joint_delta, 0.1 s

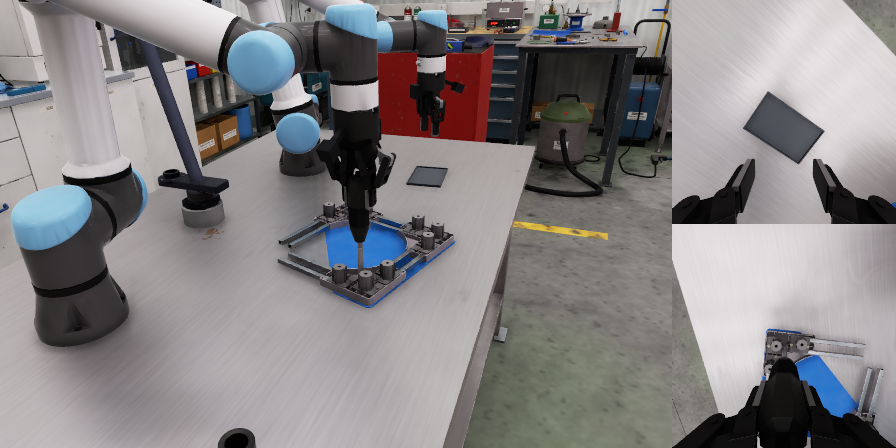R joints 16 2 111 114 90 116, 484 -154 955, 2 0 -100, -99 17 -2, 34. L joints -27 -11 130 119 90 13, 446 464 910, 1 0 -100, 64 -76 1, 60. Camera 791 -895 1283, -39 81 -43, 91 41 -4

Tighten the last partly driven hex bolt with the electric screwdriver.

R500500499499500500491
